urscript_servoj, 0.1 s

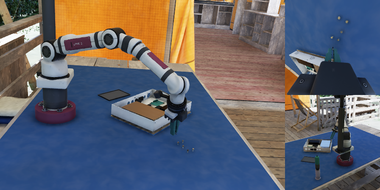R joints 32 67 53 3 82 -20, 492 -183 46, 11 41 -90, -71 -60 -37, 6. Camera 282 -1167 557, 7 93 -35, 100 -5 8
servoj([0.5532, 1.1702, 0.9257, 0.0548, 1.4357, -0.3438])
rq_move(236)

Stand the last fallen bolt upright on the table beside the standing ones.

servoj([0.6114, 1.2115, 0.8832, 0.1373, 1.4884, -0.2401])
rq_move(243)
